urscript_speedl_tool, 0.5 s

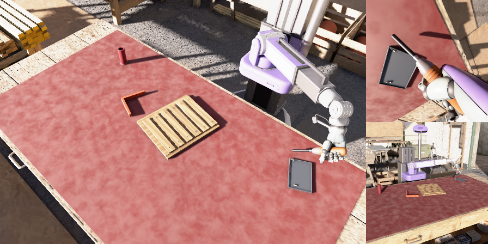R 582 1009 598, -37 32 -87, 41 90 16, 0, tips 36 65 102, 19 32 74, 5 29 74, -8 26 68, -20 27 68. Base. Camera 1092, 0 77 63, 100 0 0

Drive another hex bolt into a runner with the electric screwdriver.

speedl(in_tool([-0.037, 0.021, 0.067, 0.01, 0.06, -0.17]), a=5)
rq_move(255)
set_thumb([0.000, 0.000, 0.000])
set_index([0.000, 0.000, 0.000])
set_middle([0.000, 0.000, 0.000])
set_ring([0.000, 0.000, 0.000])
set_little([0.000, 0.000, 0.000])
set_base([0.000, 0.000, 0.000])
